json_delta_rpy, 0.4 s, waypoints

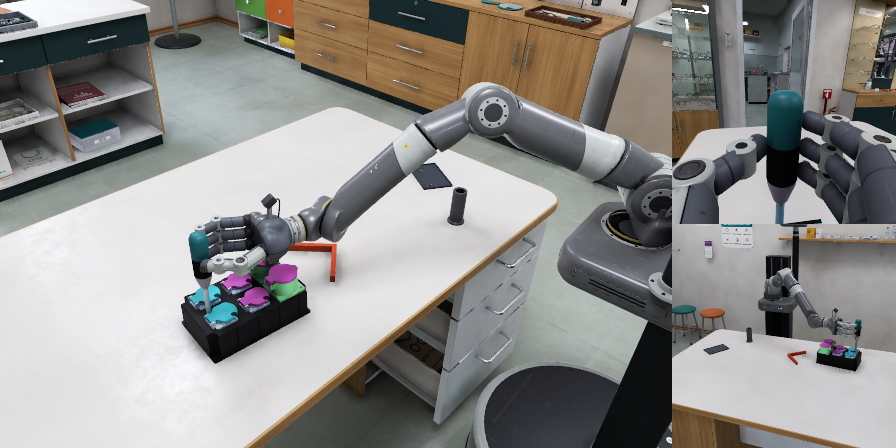R 641 715 227, 31 95 1, 95 -31 0, 30, tips 0 -28 176, 30 25 178, 0 25 178, -30 25 177. Base. Camera -129 1197 915, 55 -61 -57, -74 -67 1

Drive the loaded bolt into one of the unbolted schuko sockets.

{"arm": {"position": {"x": -1.0, "y": 0.6, "z": 18.2}, "rotation": {"roll": -0.5, "pitch": 0.1, "yaw": 0.0}, "grip": 0.10, "thumb": {"thumb_x": 0.0, "thumb_y": 23.4, "thumb_z": -8.3}, "index": {"index_x": 0.0, "index_y": -14.0, "index_z": -4.9}, "middle": {"middle_x": 0.0, "middle_y": -13.1, "middle_z": -4.1}, "ring": {"ring_x": 0.0, "ring_y": -11.2, "ring_z": -3.2}}}
